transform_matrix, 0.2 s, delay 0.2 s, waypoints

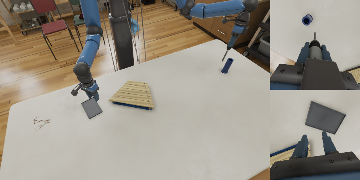R 434 -380 121, 0 0 -100, -76 -65 0, 40. L 499 533 260, 1 0 -100, 56 -83 0, 33. Base. Camera 1057 -322 832, -61 21 -76, 38 92 -6
right matrix: 0.645 -0.764 -0.001 0.434 -0.764 -0.645 -0.001 -0.380 0.000 0.001 -1.000 0.121; gripper: 0.040
left matrix: 0.826 0.564 0.012 0.499 0.564 -0.826 0.002 0.533 0.011 0.005 -1.000 0.260; gripper: 0.033
base: 0.000 0.000 0.000

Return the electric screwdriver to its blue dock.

right matrix: 0.641 -0.767 -0.004 0.434 -0.767 -0.641 -0.006 -0.380 0.002 0.007 -1.000 0.120
left matrix: 0.750 0.661 0.014 0.510 0.661 -0.750 0.014 0.592 0.020 -0.001 -1.000 0.272; gripper: 0.000
base: 0.000 -0.001 0.000
